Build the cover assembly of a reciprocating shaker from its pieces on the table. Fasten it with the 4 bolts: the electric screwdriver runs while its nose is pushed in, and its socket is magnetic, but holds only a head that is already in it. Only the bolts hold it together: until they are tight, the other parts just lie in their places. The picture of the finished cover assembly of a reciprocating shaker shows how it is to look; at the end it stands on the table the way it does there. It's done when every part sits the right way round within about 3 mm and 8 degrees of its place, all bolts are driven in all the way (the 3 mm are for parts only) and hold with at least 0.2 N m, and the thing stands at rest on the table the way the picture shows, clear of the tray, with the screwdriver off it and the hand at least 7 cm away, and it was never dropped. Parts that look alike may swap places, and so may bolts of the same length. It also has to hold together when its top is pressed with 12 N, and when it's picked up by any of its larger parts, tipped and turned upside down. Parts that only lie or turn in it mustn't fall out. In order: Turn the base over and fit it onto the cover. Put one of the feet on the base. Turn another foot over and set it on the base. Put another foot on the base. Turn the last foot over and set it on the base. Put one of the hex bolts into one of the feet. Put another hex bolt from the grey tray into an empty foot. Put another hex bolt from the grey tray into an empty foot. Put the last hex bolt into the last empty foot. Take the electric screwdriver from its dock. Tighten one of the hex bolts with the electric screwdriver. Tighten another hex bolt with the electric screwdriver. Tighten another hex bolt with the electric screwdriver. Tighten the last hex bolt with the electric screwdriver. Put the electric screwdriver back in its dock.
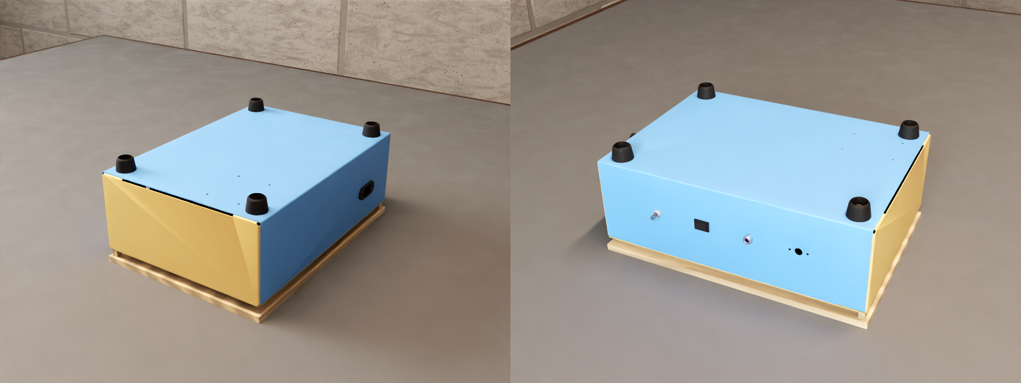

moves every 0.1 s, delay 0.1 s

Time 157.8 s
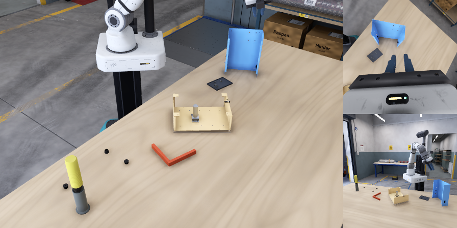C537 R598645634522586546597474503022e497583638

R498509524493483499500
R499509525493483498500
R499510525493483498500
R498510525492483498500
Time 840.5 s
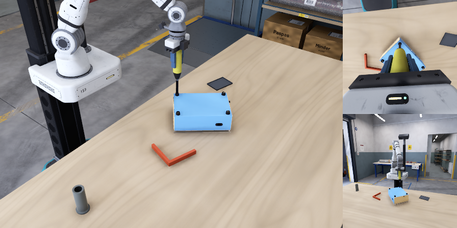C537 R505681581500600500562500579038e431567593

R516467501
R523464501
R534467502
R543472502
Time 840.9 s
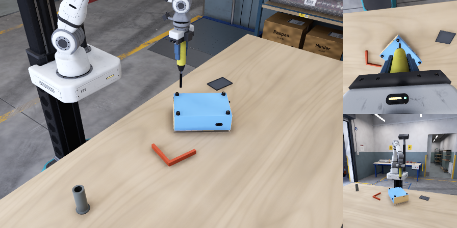C537 R511670582500600500562501578038e430567594

R547478502
R548482501
R549486500
R551490500
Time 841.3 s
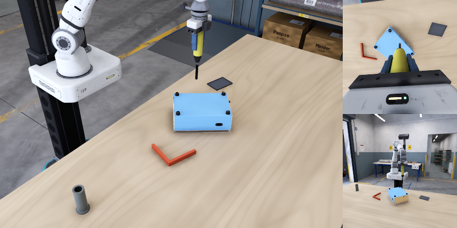C537 R529661582499600500562501578038e442573593

R549497500
R545503501
R537510501
R529516501
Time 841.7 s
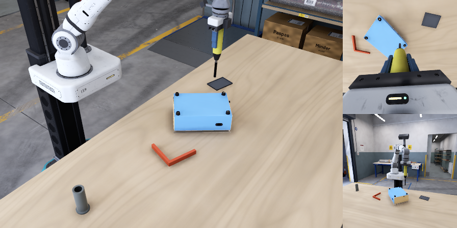C537 R549659582499600500562501578038e458587592

R518517500
R509513499
R502507498
R500503498
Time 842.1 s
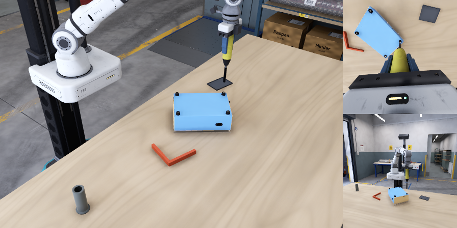C537 R558666582499600500562501578038e466596592

hold
R500499500
hold
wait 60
R499501501
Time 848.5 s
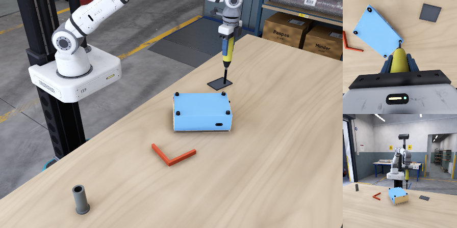C537 R558667582500600500562501578038e466597592

R499506501
R499512501
R500516500
R500517500
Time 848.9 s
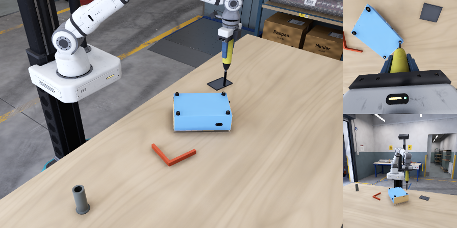C537 R558671582500600500562501578038e467597592

R501516500
R500511500
R499507500
R499503500
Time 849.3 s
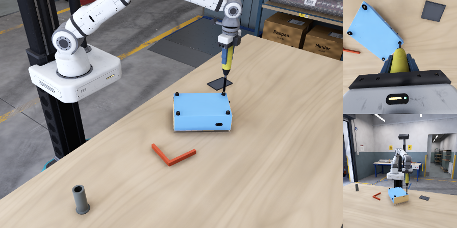C537 R559678582500600500562501578038e468599592

R500502500
hold
R500500500
hold
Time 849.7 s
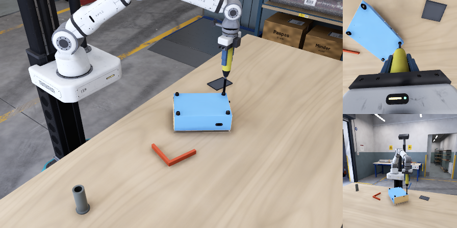C537 R559679582500600500562501578038e468599592

R500500500
R501499500
hold
R501499500
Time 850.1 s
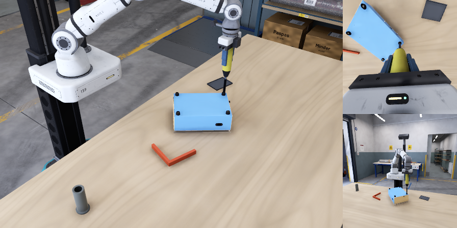C537 R559679582499600500562501578038e469600592

hold
hold
R500499501
hold
R499499501
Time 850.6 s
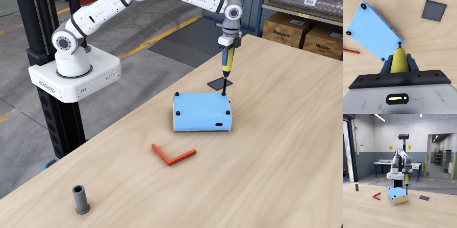C537 R559679582499600500562501578038e469600592

R498499500
R498499499
R499500498
hold
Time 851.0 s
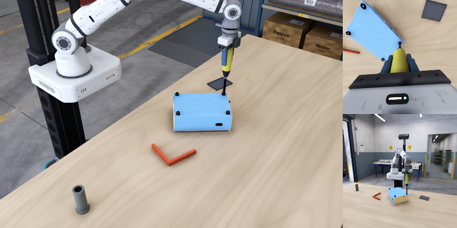C537 R559679582500600499562501578038e468599592

R501500499
R502500500
hold
R501499501
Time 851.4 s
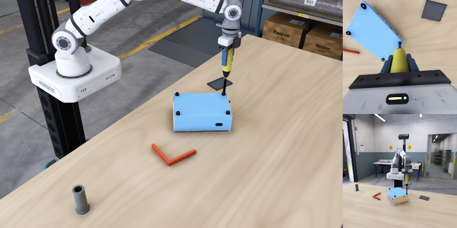C537 R559679582499600500562501578038e469600591

R500499501
R499499501
R499499501
R498500501
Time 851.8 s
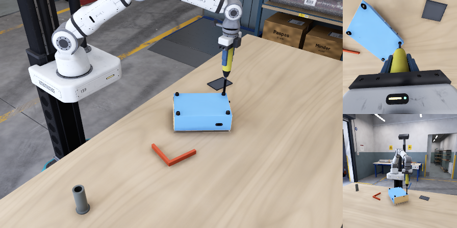C537 R559679582499600499562501578038e469600592

R498500502
R498499502
hold
hold
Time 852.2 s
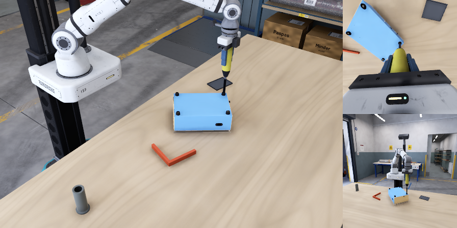C537 R558679582500600499562501578038e468599592

hold
R500499500
hold
hold
hold
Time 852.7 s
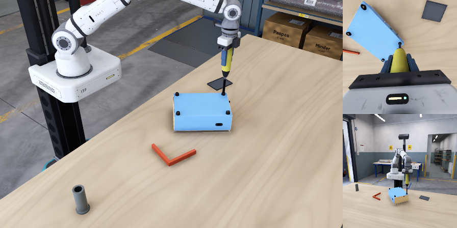C537 R558680583499600499562501578038e468599592

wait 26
R500500500
R500502500
R500503500
R500504500
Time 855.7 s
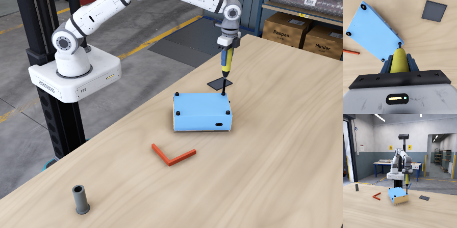C537 R558680583499600499562501578038e469599592

R500504500
hold
R500504500
hold
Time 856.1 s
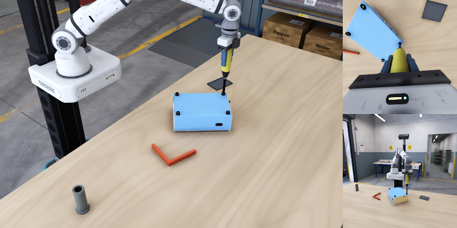C537 R558680583500600499562501578038e469599592

R500504500
R500504500
R500505500
hold
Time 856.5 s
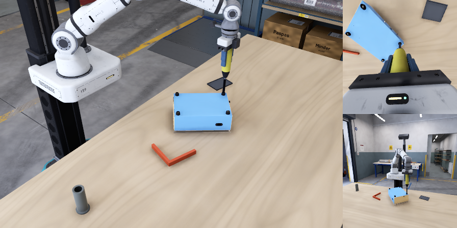C537 R558681583500600499562501578038e469599592

hold
hold
R500505500
hold
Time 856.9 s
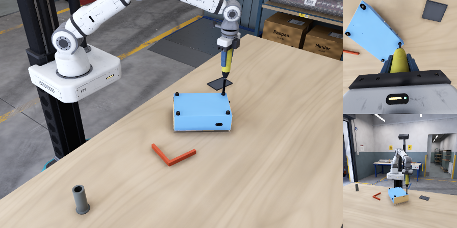C537 R558681583500600499562501578038e469599592

hold
hold
hold
R500505500
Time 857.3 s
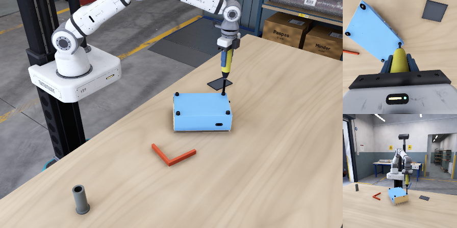C537 R558681583500600499562501578038e469599592

hold
hold
R500505500
hold
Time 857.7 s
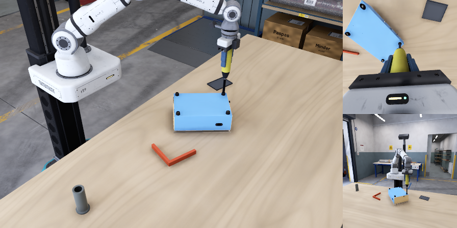C537 R558681583500600499562501578038e469599592

hold
hold
R500505501
hold
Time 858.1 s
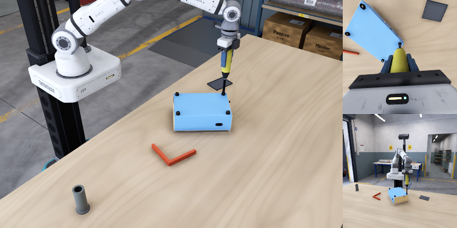C537 R558681583500600499562501578038e469600592

R500505500
R500505500501500500500
hold
hold
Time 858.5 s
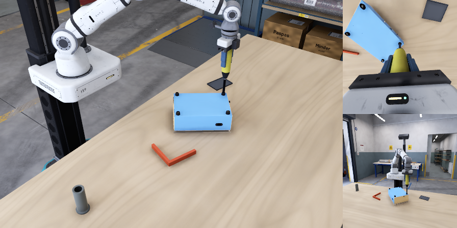C537 R558681583500600499562501578038e469600592

R500505501
hold
hold
R500506500
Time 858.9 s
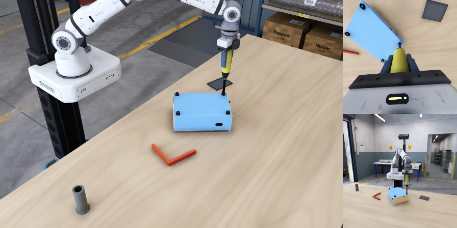C537 R558681583500600499562501578038e469600592

hold
hold
R500505501
hold
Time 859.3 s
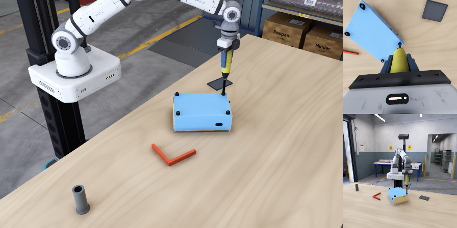C537 R558682582500600500562500578038e469600592

hold
hold
R500505500
hold
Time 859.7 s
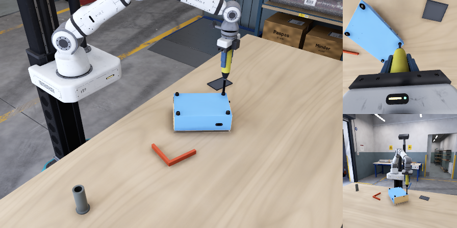C537 R558682583500600499562501578038e469600592

hold
R500506501
hold
R500505501
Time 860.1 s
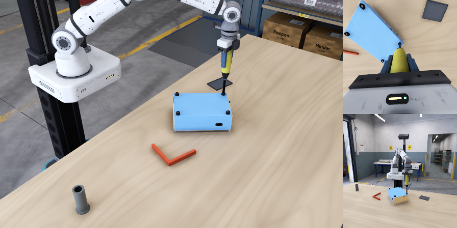C537 R558682582500600500562500578038e469600592

hold
hold
hold
R500505501
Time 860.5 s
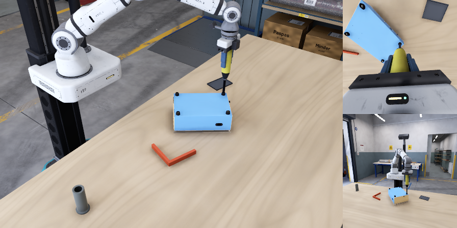C537 R558682583500600499562501578038e469600592

R500506500
hold
hold
R500505501
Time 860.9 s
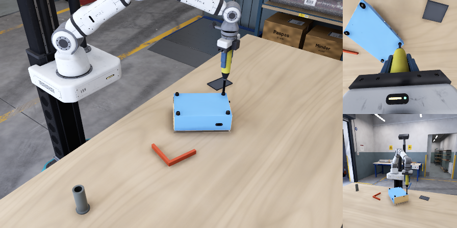C537 R558682582500600500561500579038e469600592

hold
hold
hold
hold
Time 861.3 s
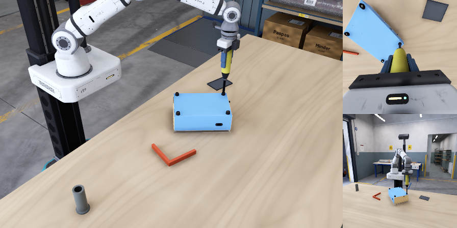C537 R558682583500600499562501578038e469600592

hold
hold
hold
hold
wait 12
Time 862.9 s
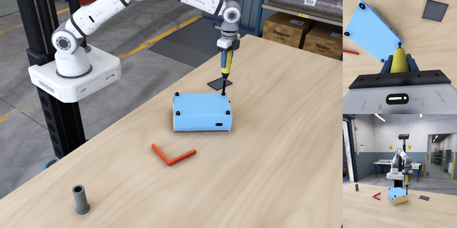C537 R558682583500600499562501578038e469600592

hold
hold
hold
hold
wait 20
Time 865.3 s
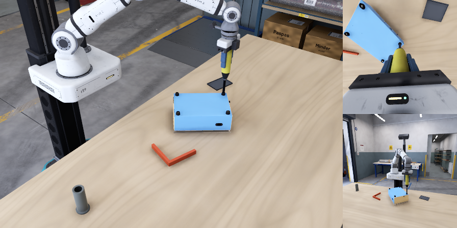C537 R558682583500600499562501578038e469600592

hold
hold
hold
hold
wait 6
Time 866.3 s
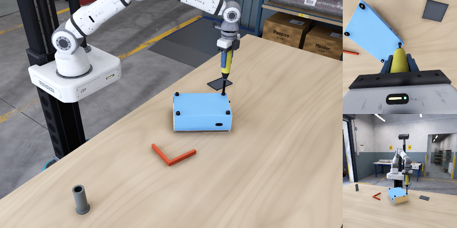C537 R558682583500600499562501578038e469600592

hold
hold
hold
hold
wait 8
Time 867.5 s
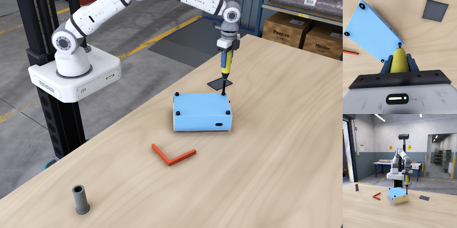C537 R558682583500600499562501578038e469600592

hold
hold
hold
hold
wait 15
